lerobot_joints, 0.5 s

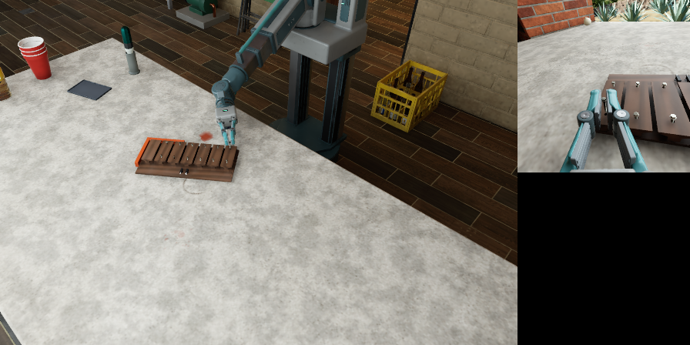R joints -10 71 67 67 99 -42 77, 739 277 55, 61 78 -15, 77 -62 -10, 6. Torso joints 555. Base. Camera 1465 1122 936, -52 -51 -68, -70 72 0
{"j1.pos": -10.4, "j2.pos": 70.7, "j3.pos": 66.6, "j4.pos": 66.6, "j5.pos": 98.6, "j6.pos": -41.7, "j7.pos": 76.6, "grip.pos": 6, "t1.pos": 555.0, "forward.pos": 0.0, "left.pos": 0.0, "turn_left.pos": 0.0}

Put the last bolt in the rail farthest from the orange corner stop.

{"j1.pos": -10.7, "j2.pos": 70.8, "j3.pos": 65.4, "j4.pos": 65.4, "j5.pos": 97.2, "j6.pos": -40.4, "j7.pos": 77.0, "grip.pos": 0, "t1.pos": 555.0, "forward.pos": 0.0, "left.pos": 0.0, "turn_left.pos": 0.0}
